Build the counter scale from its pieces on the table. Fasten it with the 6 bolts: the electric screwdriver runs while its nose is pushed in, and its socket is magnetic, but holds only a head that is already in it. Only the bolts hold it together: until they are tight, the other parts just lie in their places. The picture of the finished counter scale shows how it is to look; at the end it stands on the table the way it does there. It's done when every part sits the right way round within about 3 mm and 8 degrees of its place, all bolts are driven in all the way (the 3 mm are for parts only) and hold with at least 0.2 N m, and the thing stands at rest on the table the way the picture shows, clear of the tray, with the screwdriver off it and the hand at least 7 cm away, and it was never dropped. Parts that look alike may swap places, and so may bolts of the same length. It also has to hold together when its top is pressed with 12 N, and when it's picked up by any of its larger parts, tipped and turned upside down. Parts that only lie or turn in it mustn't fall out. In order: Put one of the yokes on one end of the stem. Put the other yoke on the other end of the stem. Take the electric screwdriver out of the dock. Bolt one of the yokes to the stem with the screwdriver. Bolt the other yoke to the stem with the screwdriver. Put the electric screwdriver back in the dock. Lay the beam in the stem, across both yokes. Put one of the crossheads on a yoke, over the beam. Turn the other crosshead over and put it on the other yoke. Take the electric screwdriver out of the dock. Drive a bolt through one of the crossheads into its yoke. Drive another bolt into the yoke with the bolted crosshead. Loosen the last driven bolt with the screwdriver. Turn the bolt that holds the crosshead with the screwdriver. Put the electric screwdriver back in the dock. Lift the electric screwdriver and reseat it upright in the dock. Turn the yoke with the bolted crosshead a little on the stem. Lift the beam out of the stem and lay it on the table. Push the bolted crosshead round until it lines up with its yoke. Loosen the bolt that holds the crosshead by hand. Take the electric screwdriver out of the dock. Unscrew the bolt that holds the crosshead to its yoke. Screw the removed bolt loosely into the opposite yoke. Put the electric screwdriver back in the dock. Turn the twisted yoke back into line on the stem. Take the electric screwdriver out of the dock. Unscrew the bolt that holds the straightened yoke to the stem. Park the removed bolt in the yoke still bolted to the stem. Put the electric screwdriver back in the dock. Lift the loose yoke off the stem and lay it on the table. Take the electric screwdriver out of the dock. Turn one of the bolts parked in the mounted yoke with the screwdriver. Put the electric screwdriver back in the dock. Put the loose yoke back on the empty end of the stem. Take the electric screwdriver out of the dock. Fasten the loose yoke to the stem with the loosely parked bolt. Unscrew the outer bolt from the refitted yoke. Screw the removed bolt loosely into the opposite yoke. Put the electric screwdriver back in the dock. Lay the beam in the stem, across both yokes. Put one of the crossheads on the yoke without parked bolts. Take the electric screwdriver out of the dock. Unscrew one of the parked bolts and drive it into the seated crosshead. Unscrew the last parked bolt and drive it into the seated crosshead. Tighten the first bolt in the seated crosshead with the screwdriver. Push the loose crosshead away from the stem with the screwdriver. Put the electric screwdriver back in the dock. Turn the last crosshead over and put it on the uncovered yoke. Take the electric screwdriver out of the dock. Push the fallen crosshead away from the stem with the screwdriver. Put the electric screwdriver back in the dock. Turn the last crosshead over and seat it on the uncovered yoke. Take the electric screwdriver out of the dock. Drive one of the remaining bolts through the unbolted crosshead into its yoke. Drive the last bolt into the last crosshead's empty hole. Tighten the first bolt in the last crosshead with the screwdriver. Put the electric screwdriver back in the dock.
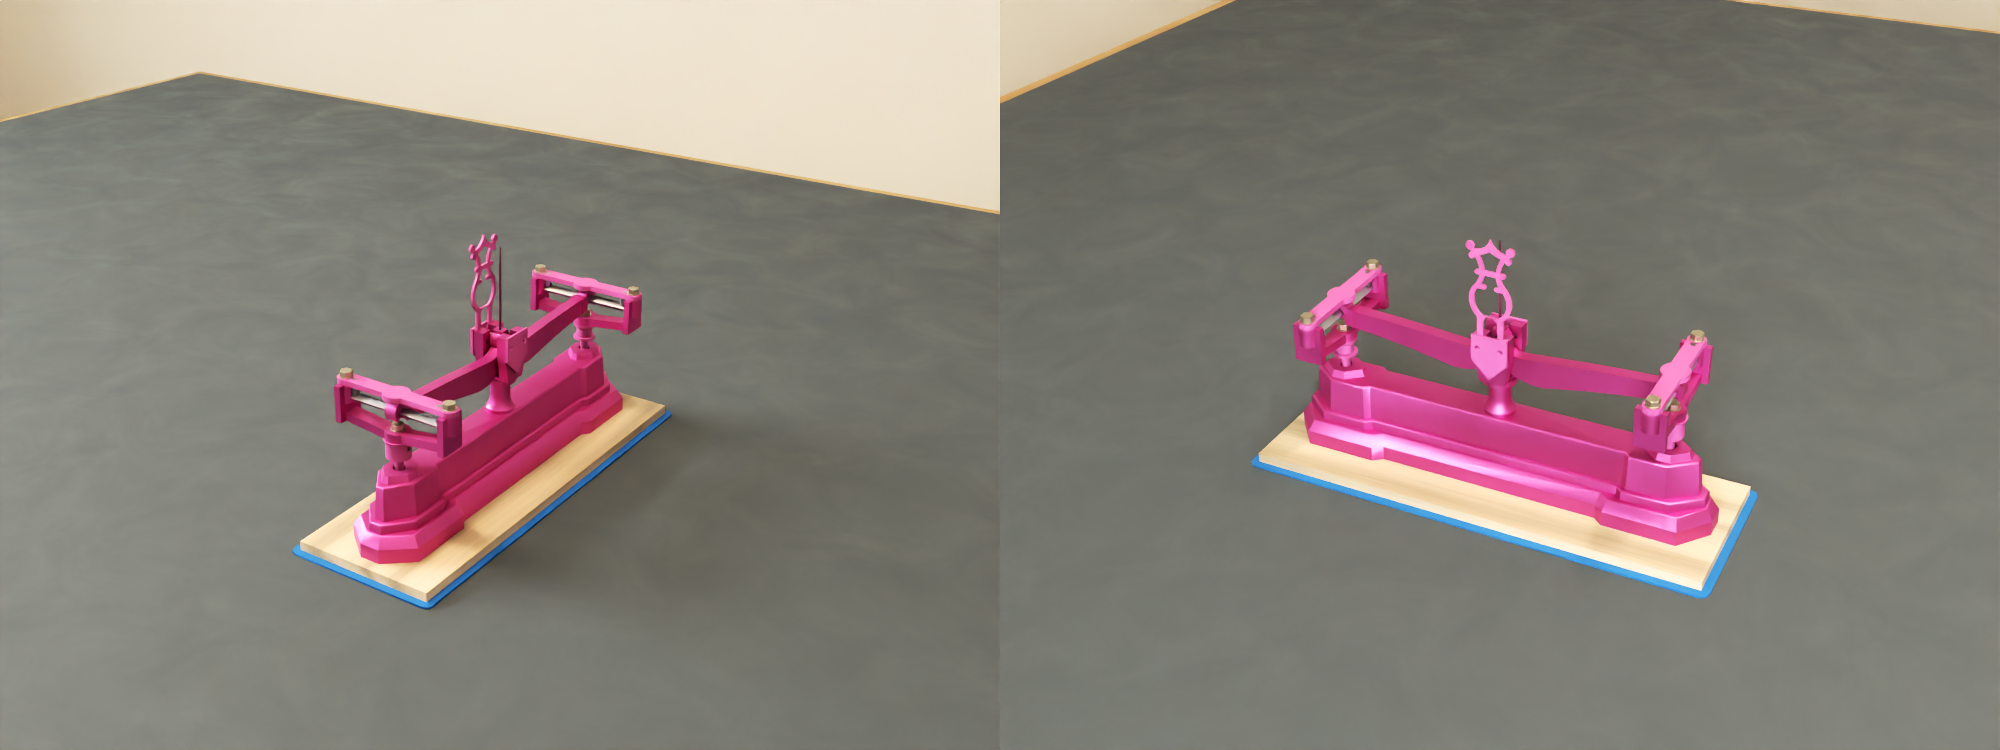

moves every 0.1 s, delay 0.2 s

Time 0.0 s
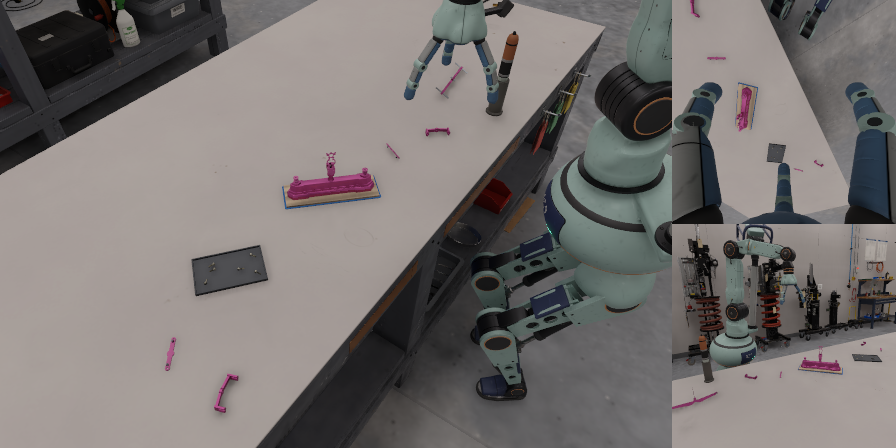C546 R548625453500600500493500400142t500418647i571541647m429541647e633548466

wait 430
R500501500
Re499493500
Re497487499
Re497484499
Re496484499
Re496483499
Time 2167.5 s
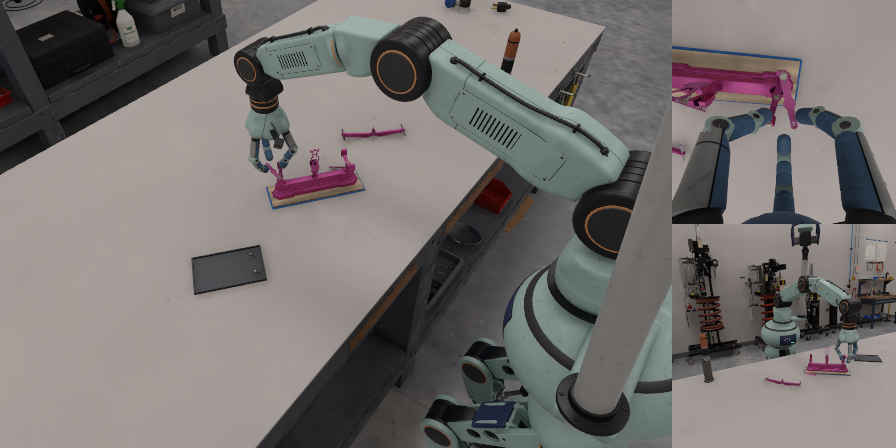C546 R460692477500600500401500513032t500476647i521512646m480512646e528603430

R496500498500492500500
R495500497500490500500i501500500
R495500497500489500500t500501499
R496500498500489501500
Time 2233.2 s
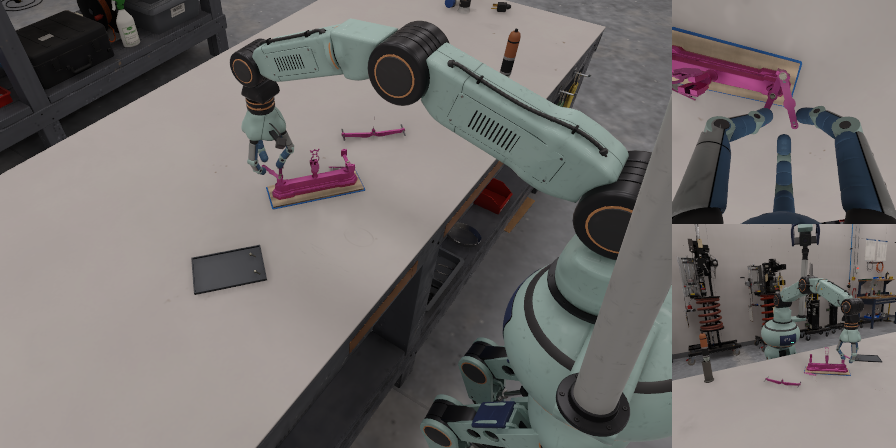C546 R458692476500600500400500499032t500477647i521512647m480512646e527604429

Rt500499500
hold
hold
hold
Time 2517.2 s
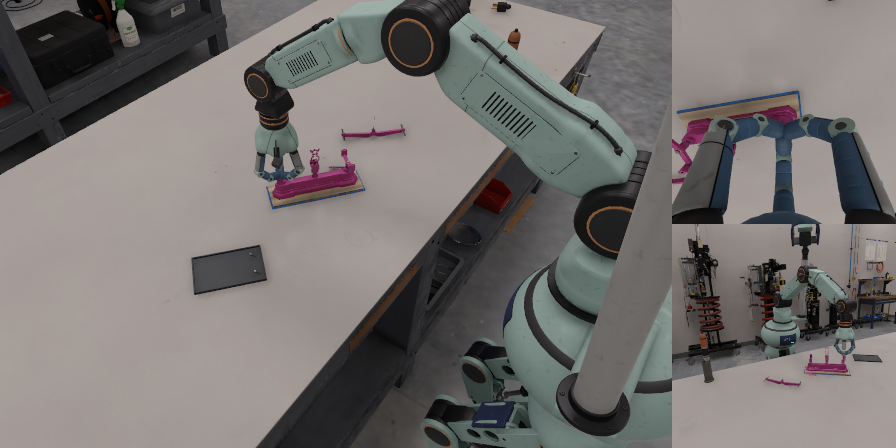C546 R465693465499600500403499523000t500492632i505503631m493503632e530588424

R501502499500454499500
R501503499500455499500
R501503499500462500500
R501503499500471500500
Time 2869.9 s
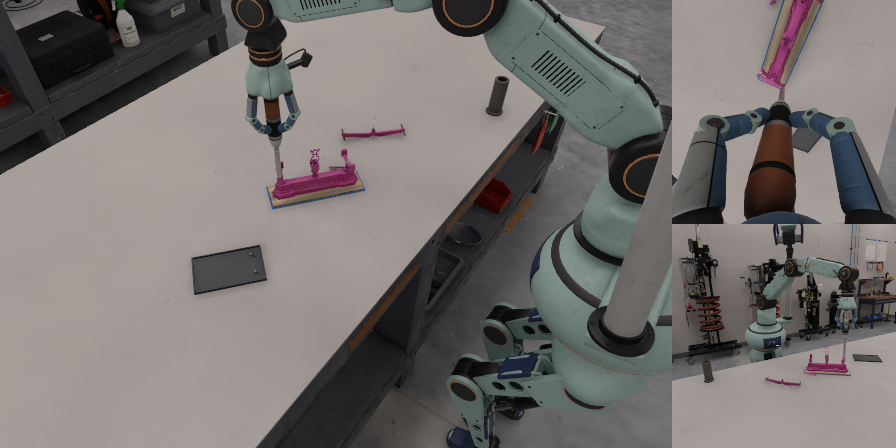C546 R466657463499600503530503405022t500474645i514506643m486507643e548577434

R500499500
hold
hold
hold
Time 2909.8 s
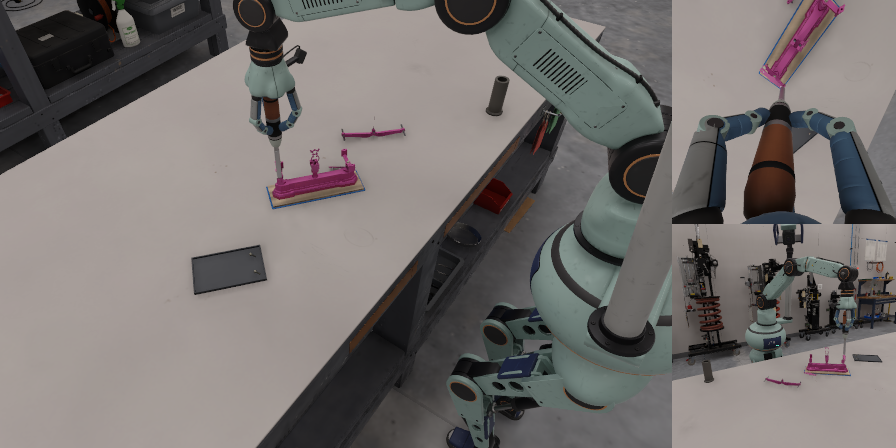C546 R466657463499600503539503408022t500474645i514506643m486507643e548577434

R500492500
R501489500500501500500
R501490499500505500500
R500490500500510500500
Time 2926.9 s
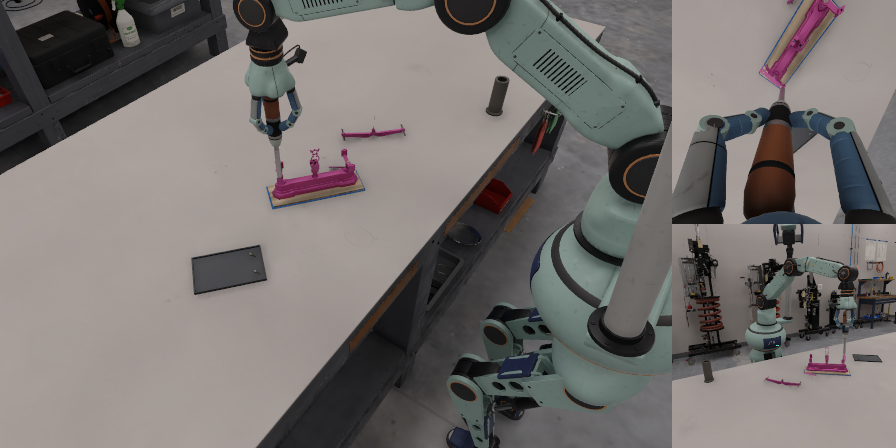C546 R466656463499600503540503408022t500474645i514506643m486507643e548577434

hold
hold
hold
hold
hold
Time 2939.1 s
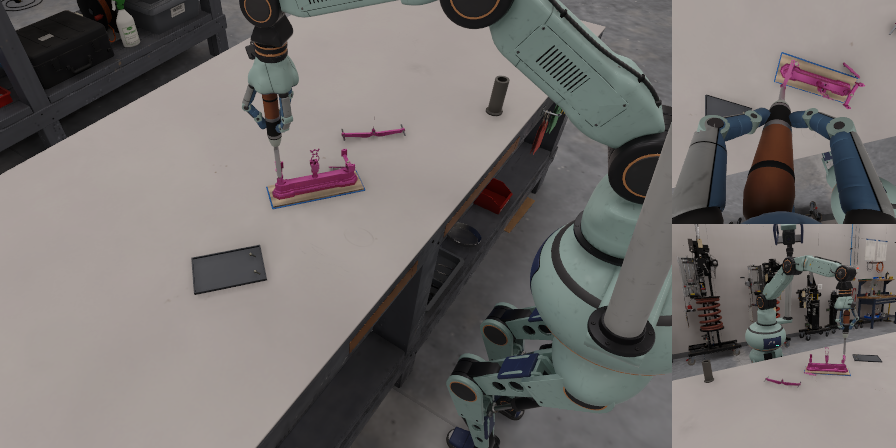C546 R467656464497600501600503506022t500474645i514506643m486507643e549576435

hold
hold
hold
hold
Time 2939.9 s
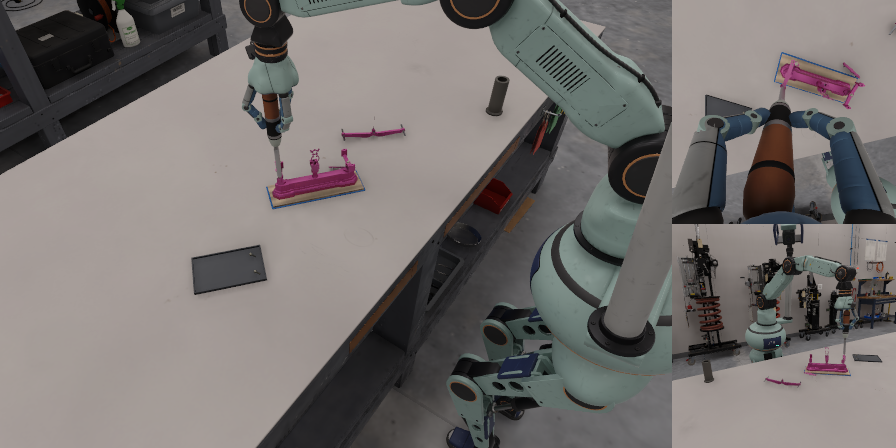C546 R467656464497600501600503506022t500474645i514506643m486507643e549576435

hold
hold
hold
hold
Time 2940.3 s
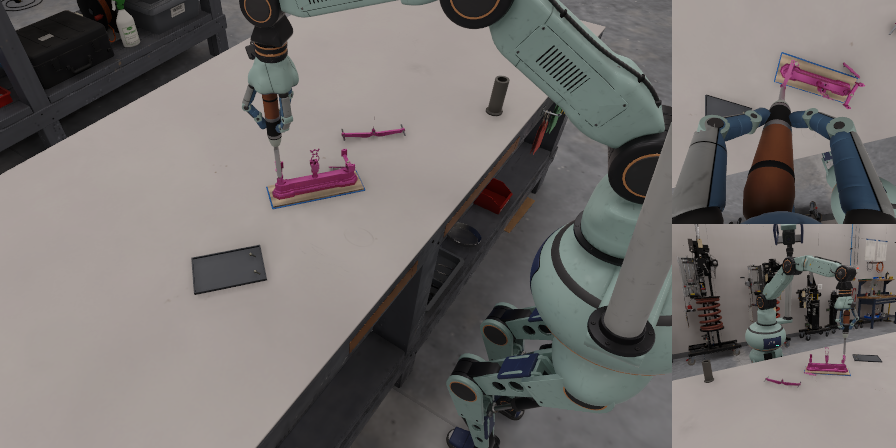C546 R467656464497600501600503506022t500474645i514506643m486507643e549576435

hold
hold
hold
hold
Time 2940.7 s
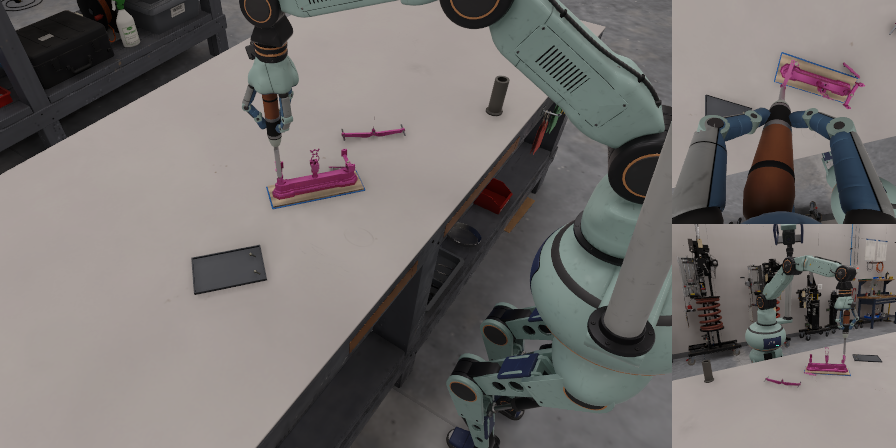C546 R467656464497600501600503506022t500474645i514506643m486507643e549576435

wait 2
R500499500500493500500
R500500501500484500500
R500500502500473500500
R500500502500463500500
R499499502500457500500
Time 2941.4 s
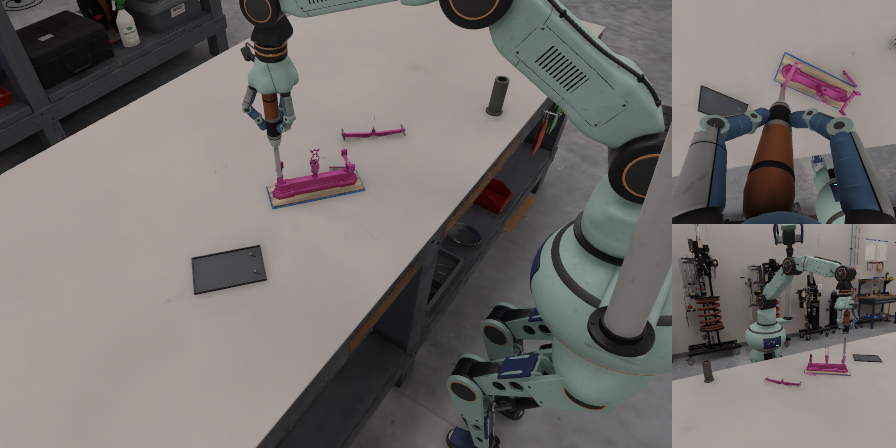C546 R467656465497600500597503523022t500474645i514506643m486507643e549576435

R499499503500456500500
R498499502500455500500
R498499502500456500500
R498499501500456500500
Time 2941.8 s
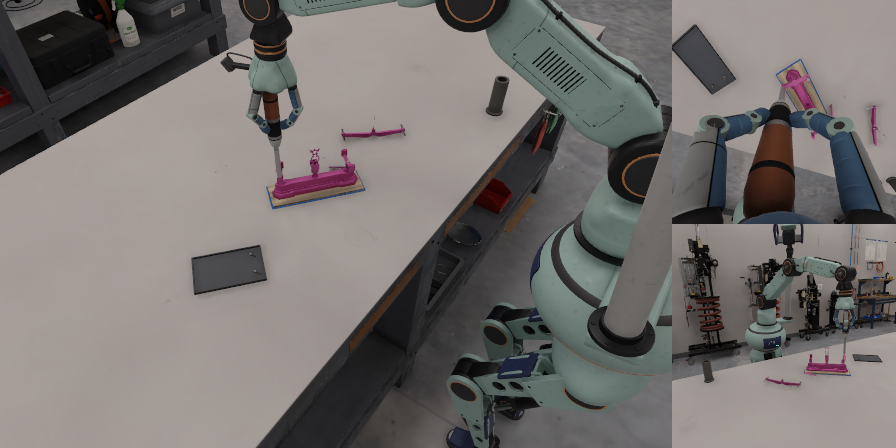C546 R466656466497600498563503577022t500474645i514506643m486507643e549578437

R498499501500456500500
R498499500500456500500
R497499500499455500500
R497499500499455500500
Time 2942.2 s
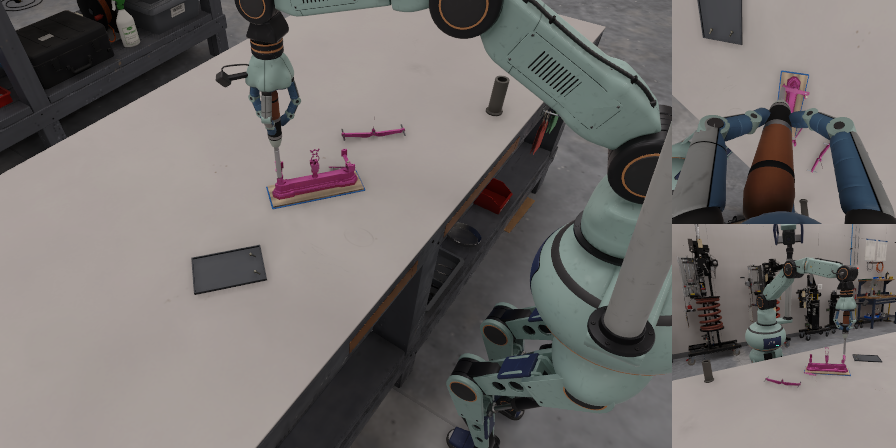C546 R465656466499600497493503600022t500474645i514506643m486507643e546581437

R498499499500456500500t500531482
R498499498500456500500
R498499498500456500500
R498500498500456500500t500530483
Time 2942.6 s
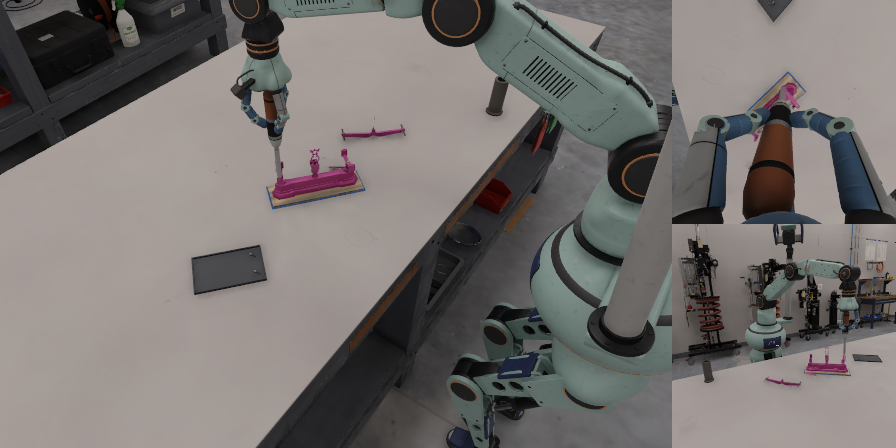C546 R464656466502600497431503573022t500474645i514506643m486507643e544585438

R499500497500455500500
R500500497500455500500
R500500497500456500500
R500500497500456500500
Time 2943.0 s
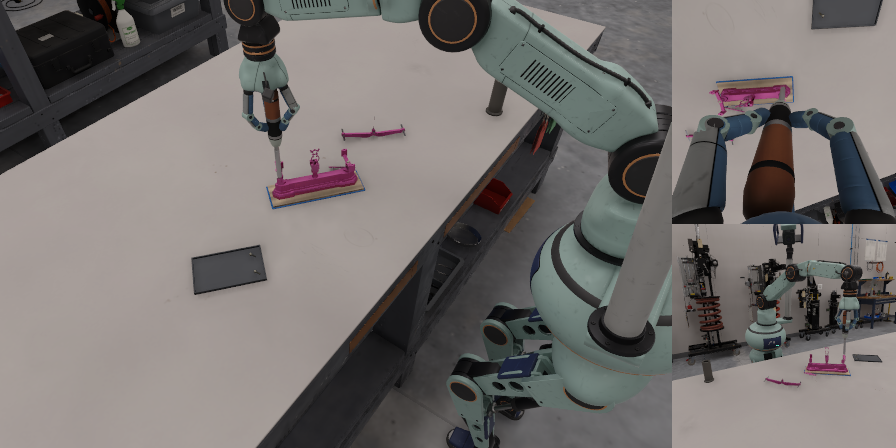C546 R464656465503600499401503513022t500474645i514506643m486507643e544585437

R501500497500456500500
R501500497500456500500
R502499497500456499500
R502499498500455499500
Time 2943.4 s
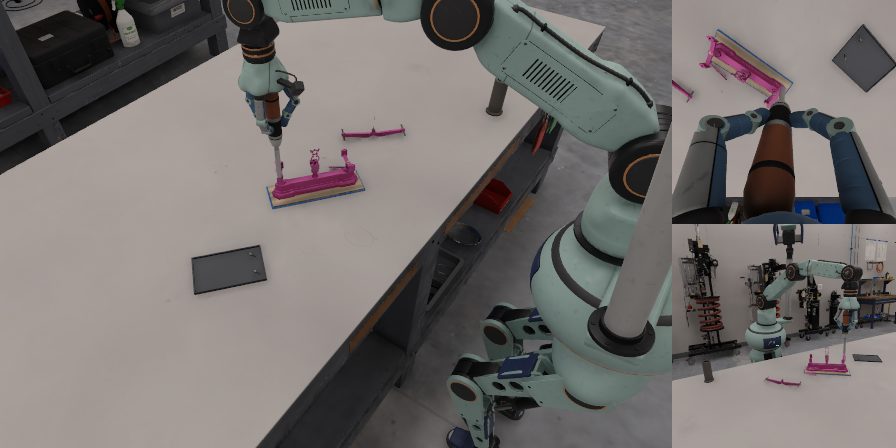C546 R464656464503600501414503448022t500474645i514506643m486507643e544584435

R502499498500456500500t500531482
R503499498500456500500
R503499499500456500500t500530483
R502499499500455500500
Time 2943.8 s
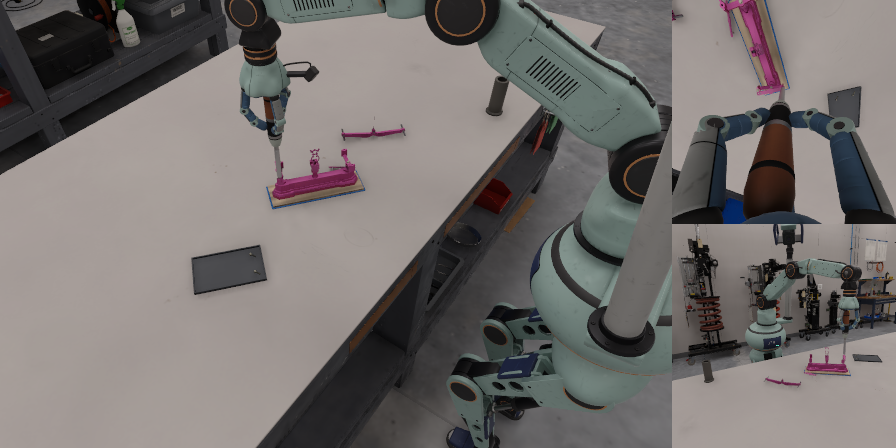C546 R465656463502600503466503406022t500474645i514506643m486507643e546581434

R503499500500456500500
R503499500500464500500
R502499500500474500500
R501499500500486499500
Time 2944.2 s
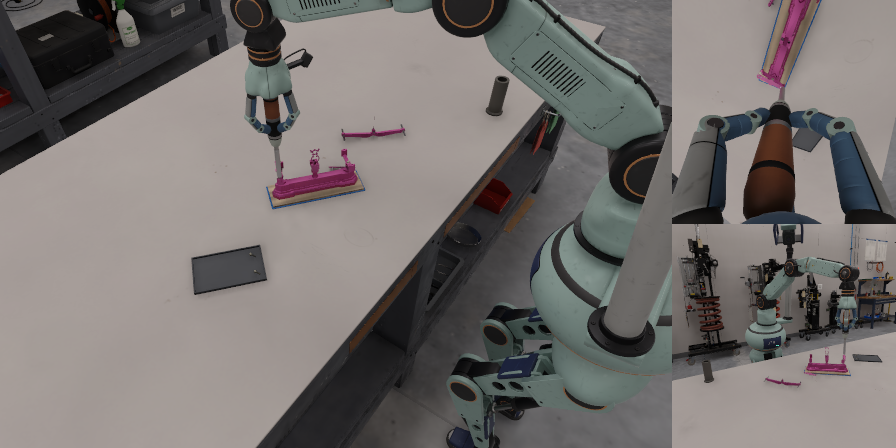C546 R466656463500600503523503403022t500474645i514506643m486507643e547578434

hold
hold
R500499500500500500500
hold
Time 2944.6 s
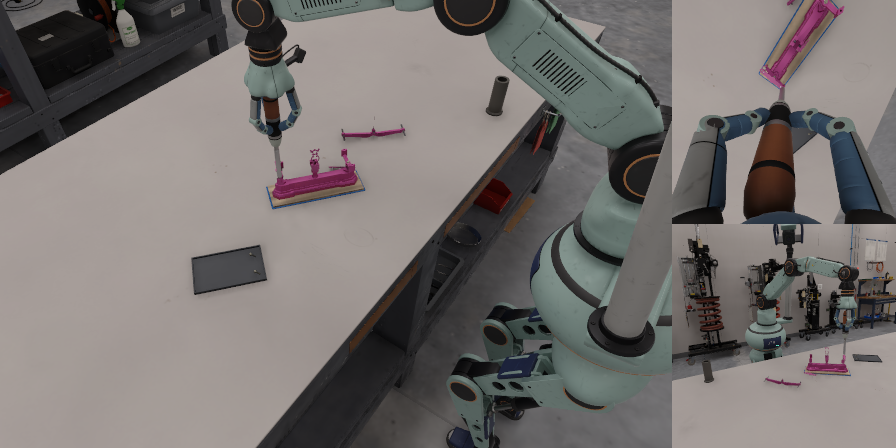C546 R466656463500600503540503408022t500474645i514506643m486507643e547578434

hold
hold
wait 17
R501498500
R501497500
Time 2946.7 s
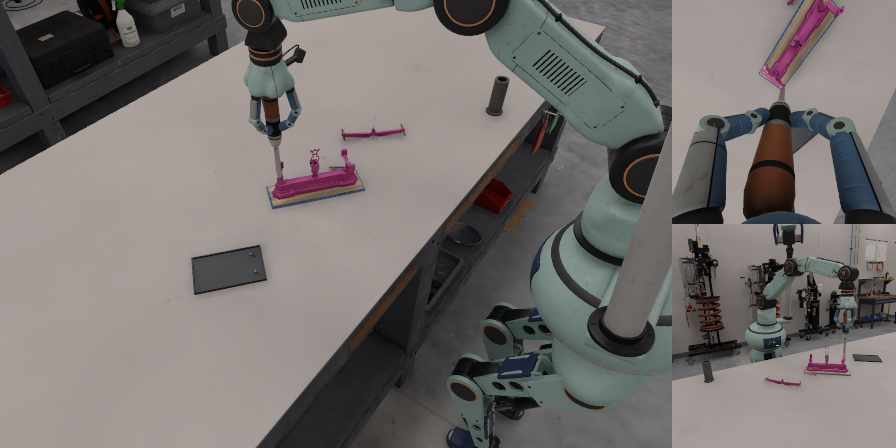C546 R466656463500600503540503408022t500474645i514506643m486507643e547578434

R501494500
R501490500
R501488500
R500487500
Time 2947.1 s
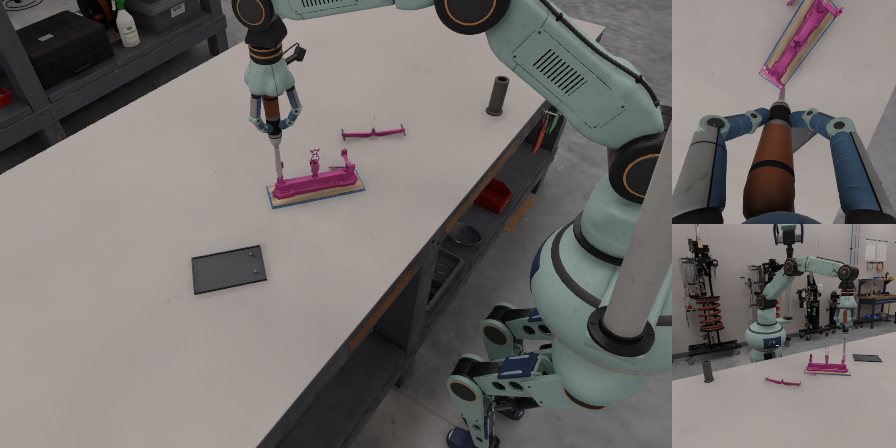C546 R466654463500600503540503408022t500474645i514506643m486507643e548577434

R499488500
R499490499
R499493498
R499495499
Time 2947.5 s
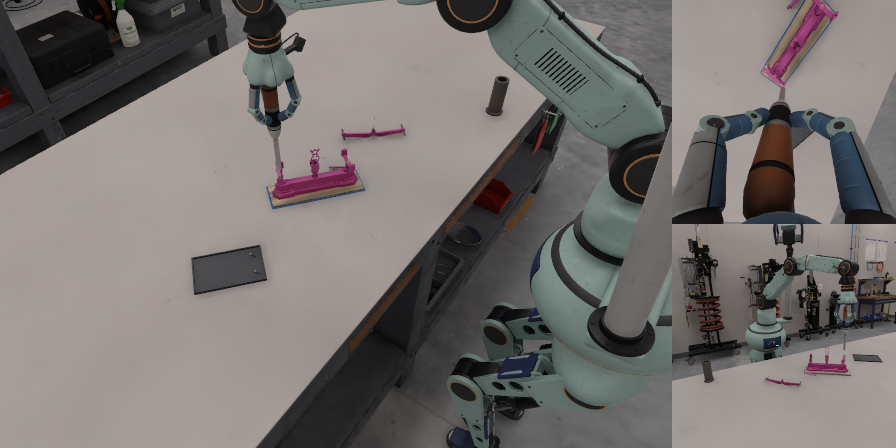C546 R466650463500600503540503408022t500474645i514506643m486507643e548577434

hold
hold
hold
hold
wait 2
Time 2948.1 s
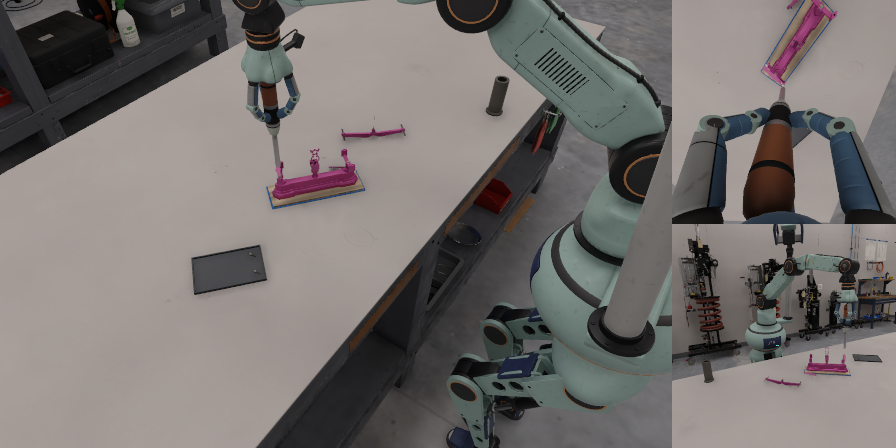C546 R466649463500600503540503408022t500474645i514506643m486507643e548577434

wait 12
Rm521482483
hold
hold
hold
hold
hold
hold
hold
hold
hold
hold
R500498500501501501500
R500499500500505501500
R500499499500510500500
R500500500500517500500
R500500500500524501500
R501500500500529502500
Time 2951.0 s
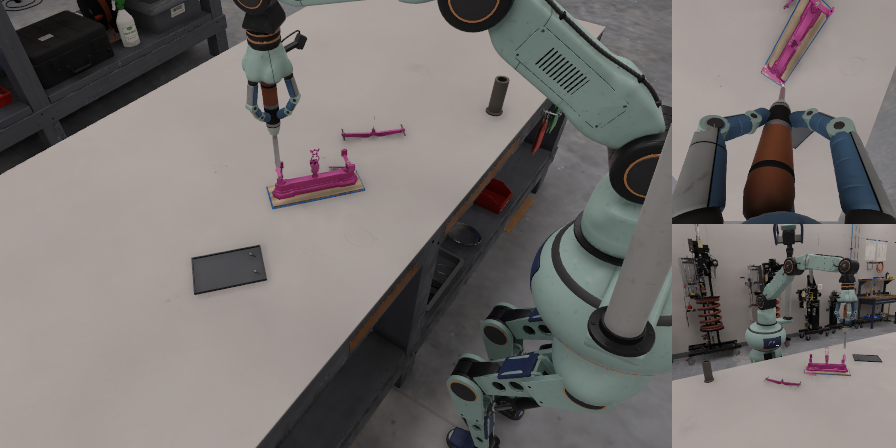C546 R466649463500600503532503405022t500474645i514506643m486507643e548576434

R500500499499532502500
R500501499499532501500
R500501500500532501500
R500500500500533501500
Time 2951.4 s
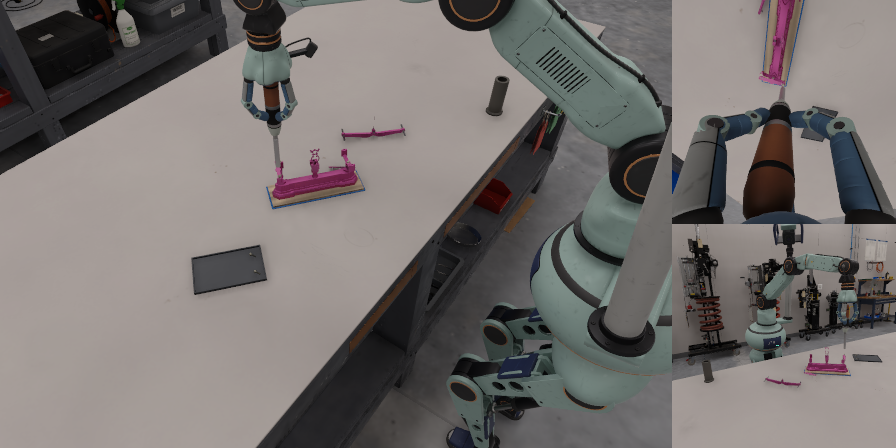C546 R466649462499600503490503401022t500474645i514506643m486507643e549576434

R501500500499533501500
R501501500499533501500
R500500501499532502500
R500500501499532502500
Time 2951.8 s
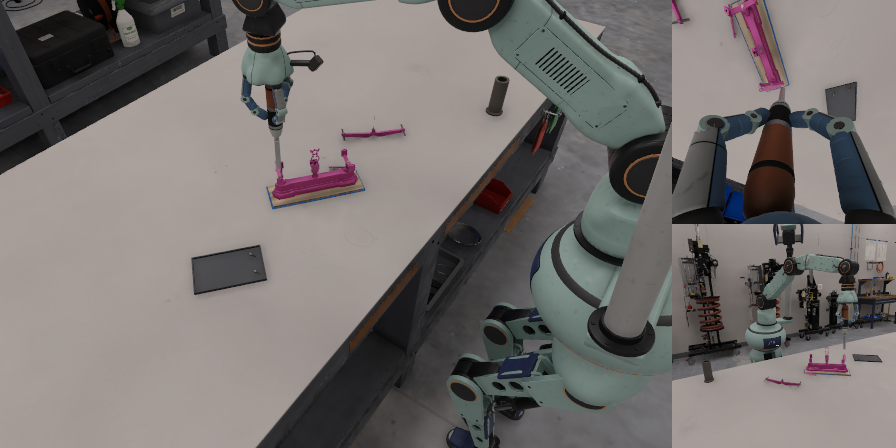C546 R466650462499600503439502421022t500474645i514506643m486507643e548576434

R500500500499533501500
R499500500499533501500
R499500500499533501500
R500501501499533501500
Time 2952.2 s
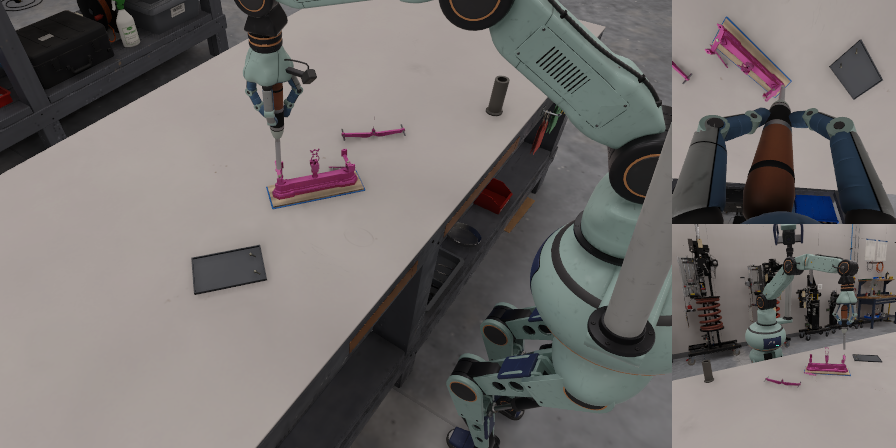C546 R466650463498600502411500455022t500474645i514506643m486507643e549576434

R501501501499533501500
R500500501499532501500
R500500501499533501500
R501501501499533501500
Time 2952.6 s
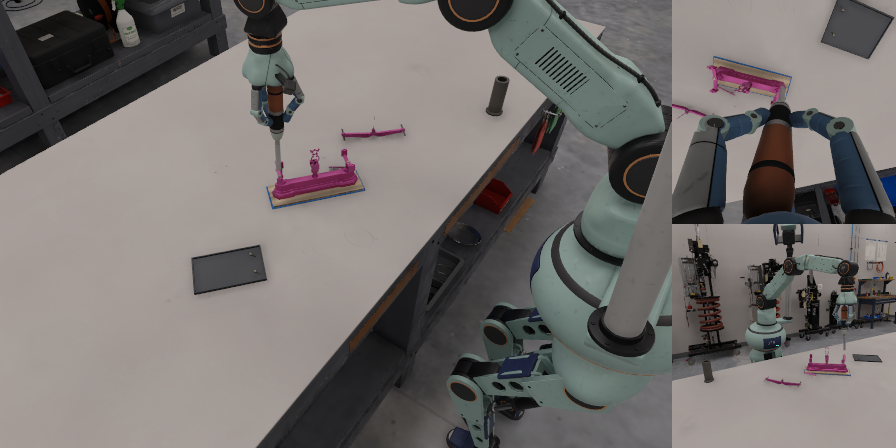C546 R466651463498600502401498510022t500474645i514506643m486507643e549576434

R501500501499533501500
R501500501499533501500
R501500501499533501500i477481481
R501500501499533501500
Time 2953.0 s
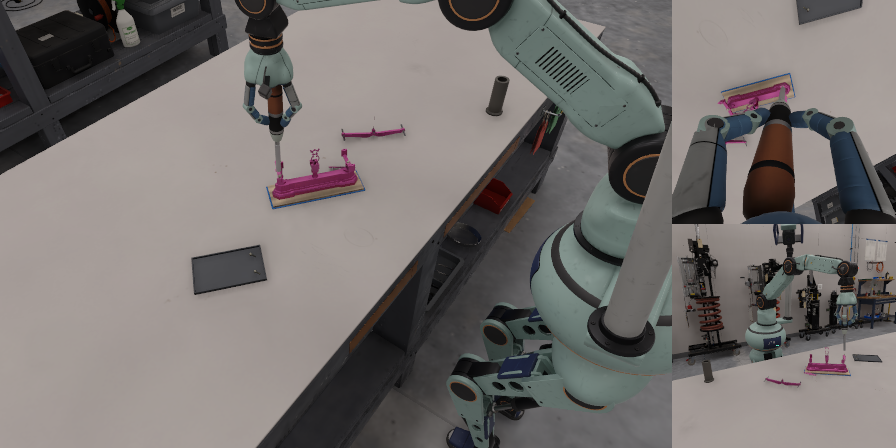C546 R466651463498600502414497552022t500474645i514506643m486507643e549576434

R501501501499532501500
R501501501499532501500
R501501501499533501500
R501501501499533500500
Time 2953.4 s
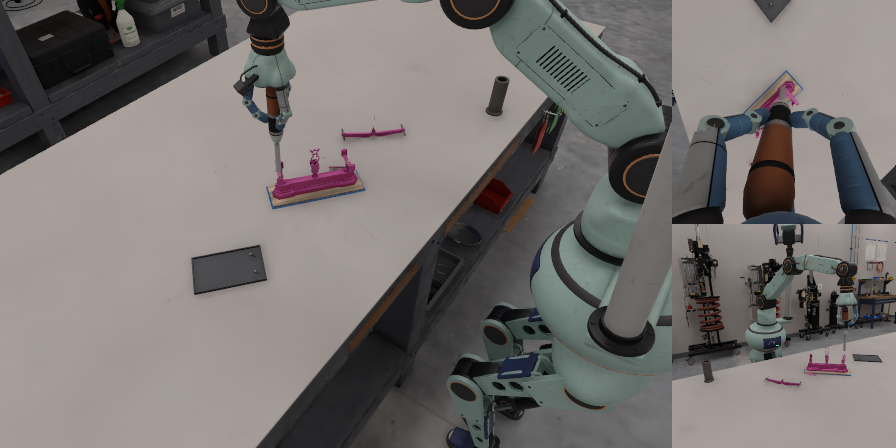C546 R466652464497600502456497590022t500474645i514506643m486507643e549575435

R501501500498533500500
R501500500498533501500
R501500501499533501500
R501500501499533501500
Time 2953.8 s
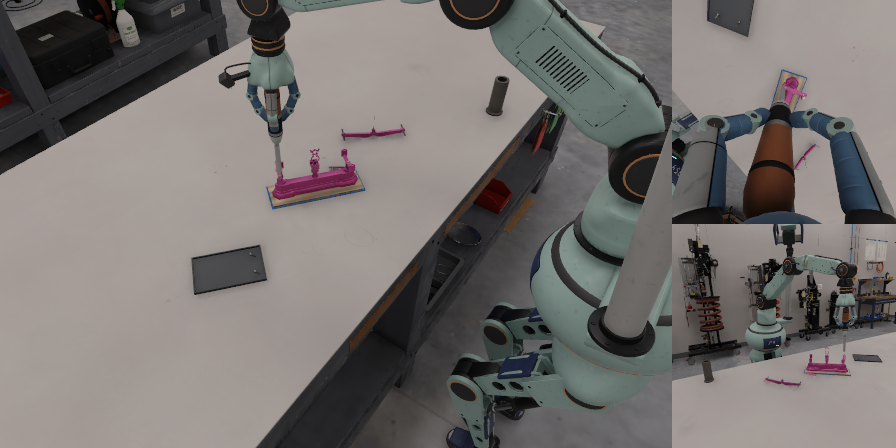C546 R466653464497600501505499600022t500474645i514506643m486507643e549576435

R501501500499533501500
R501501500499533501500
R501501500498533500500
R501500500498533500500
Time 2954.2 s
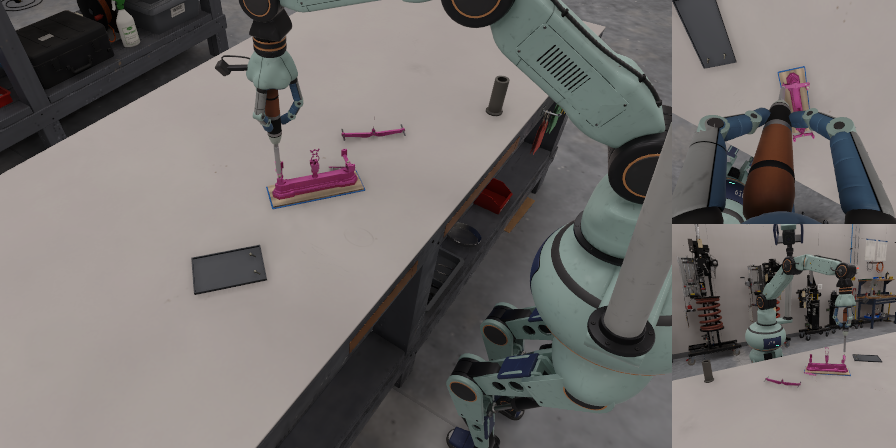C546 R467653464496600501547501588022t500474645i514506643m486507643e550575435

R501500500499533501500
R501500500499532501500
R501500500498531501500
R501501500499528500500
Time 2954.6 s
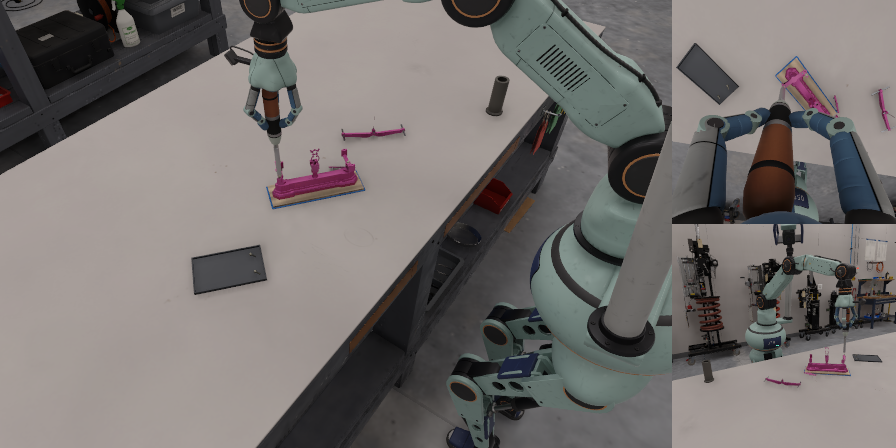C546 R467654464496600501587503549022t500474645i514506643m486507643e550575435

R501501500499523500500
R500500499499516500500t500531482
R500499500500509500500
R500499500500504500500
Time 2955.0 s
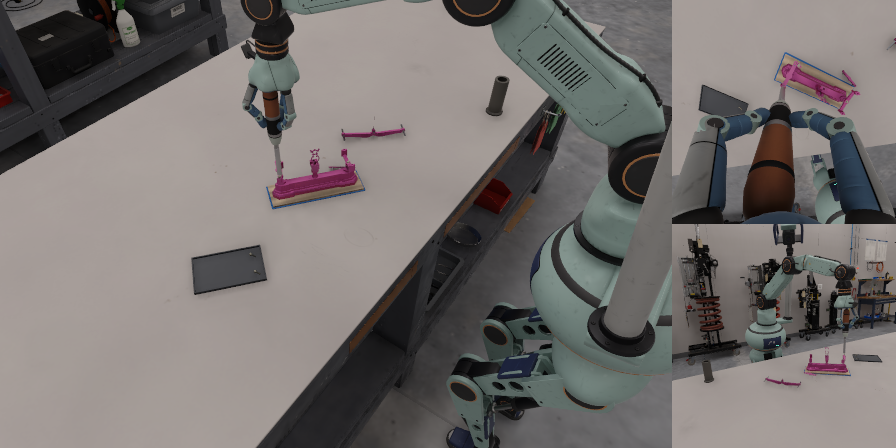C546 R467655464496600501599503515022t500474645i514506643m486507643e550575435

Rt500530483
hold
hold
hold
hold
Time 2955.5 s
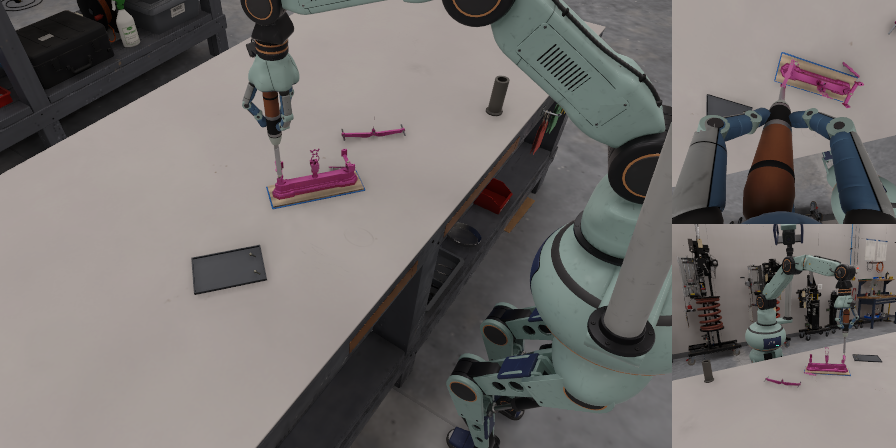C546 R467655464497600501600503506022t500474645i514506643m486507643e550575435

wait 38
R500500500
R500501501
R500502501
R500503500
R500503500
R500499500
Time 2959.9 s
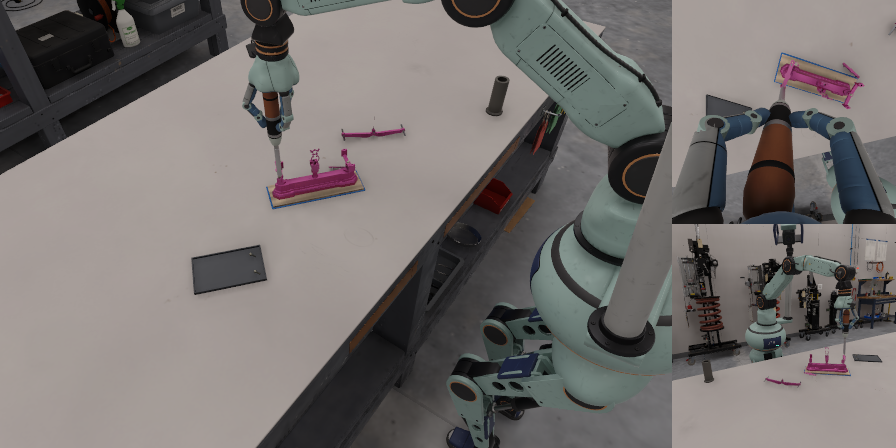C546 R467656465496600501600503506022t500474645i514506643m486507643e550575435

hold
hold
hold
hold
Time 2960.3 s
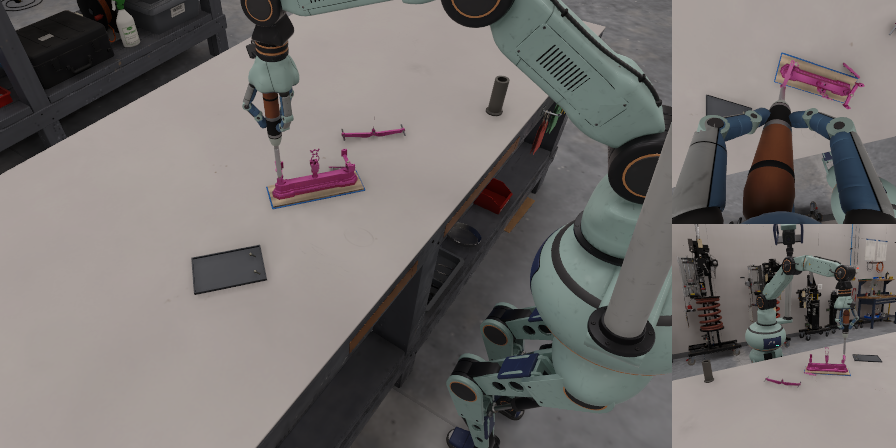C546 R467656465497600501600503506022t500474645i514506643m486507643e550575435

hold
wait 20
R500498500
hold
R500498499
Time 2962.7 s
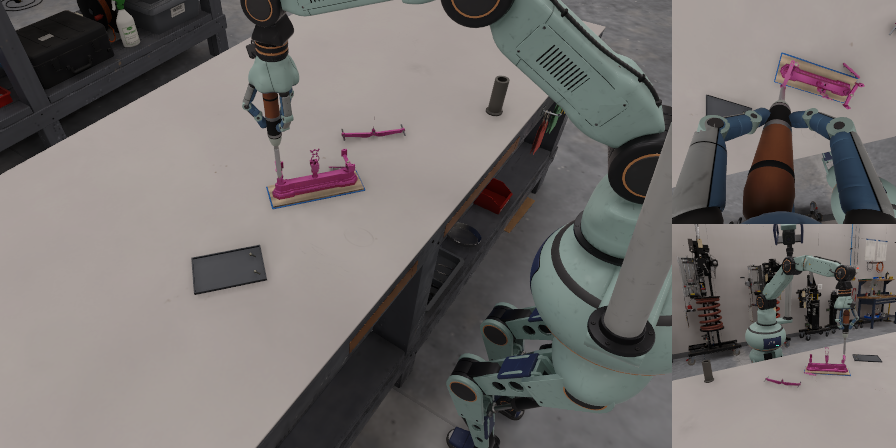C546 R467656465497600501600503506022t500474645i514506643m486507643e550575435

hold
R500500499
R500502500
R500502500
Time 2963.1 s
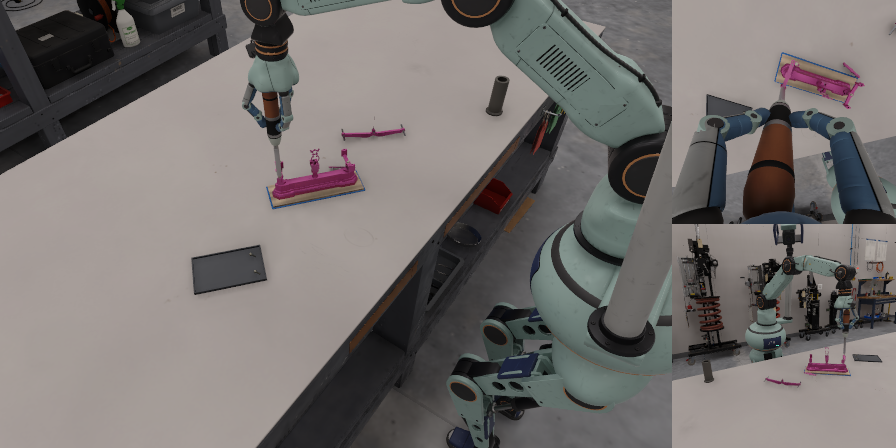C546 R467655465497600501600503506022t500474645i514506643m486507643e550575435

R501502500
R500499500
hold
Rt500531482
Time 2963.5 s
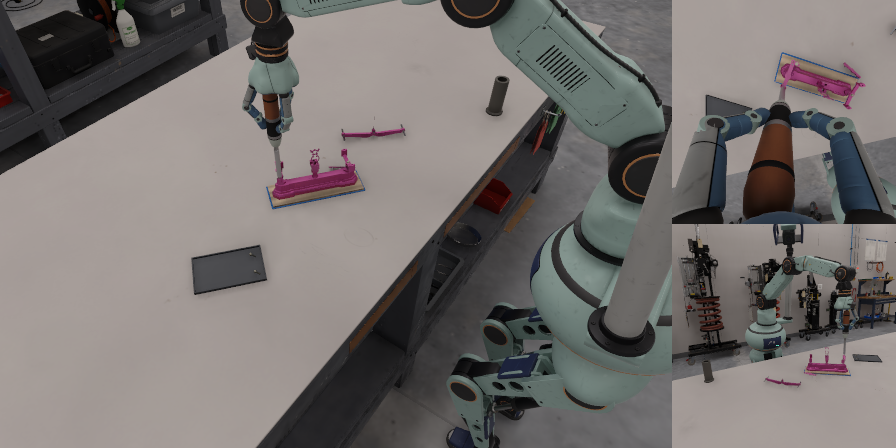C546 R467656464497600501600503506022t500474645i514506643m486507643e550576435

hold
hold
hold
hold
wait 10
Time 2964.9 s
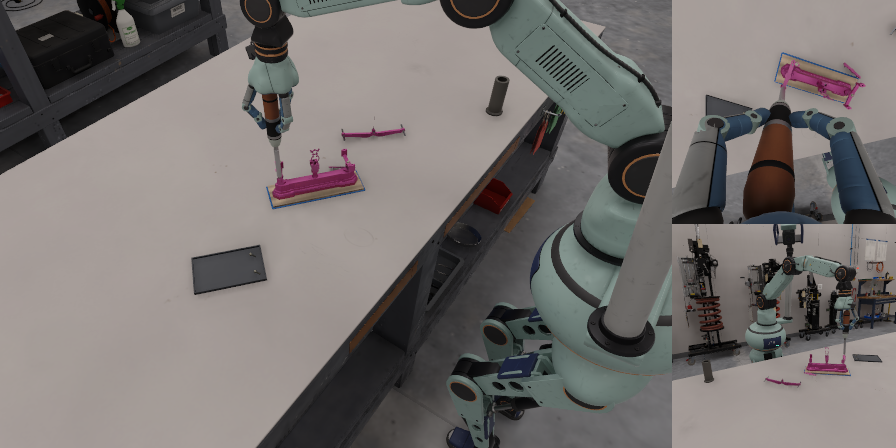C546 R467656465497600501600503506022t500474645i514506643m486507643e549576435

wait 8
R501498500500499501500
R501498500500492501500
R500499500500484500500
R500499501500472500500
